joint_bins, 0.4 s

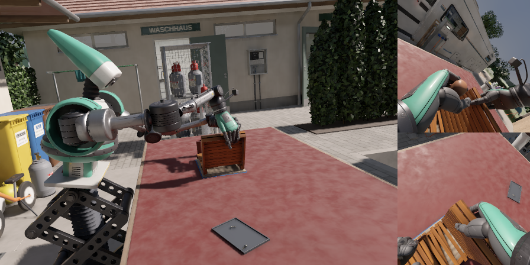R joints 104 13 -84 68 73 -93 125, 634 -1 166, 4 46 -89, 38 -83 -42, 0, tips 28 46 124, 19 67 122, 3 49 126, -13 55 121, -28 103 103. L joints 58 27 -25 63 117 -60 11, 663 102 206, -23 -97 -8, -97 24 -1, 16, tips 15 -32 124, 21 -62 126, 4 -63 125, -13 -63 121, -27 -68 110. Torso joints 180. Base. Camera 359 -1144 481, 12 97 -22, 99 -14 -9

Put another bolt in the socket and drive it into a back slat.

128 128 128 128 128 128 128 0 128 128 128 128 128 128 128 128 128 128 128 128 128 128 128 137 121 134 101 135 116 116 42 128 128 128 128 128 128 128 128 128 128 128 128 128 128 128 128 128 128 128
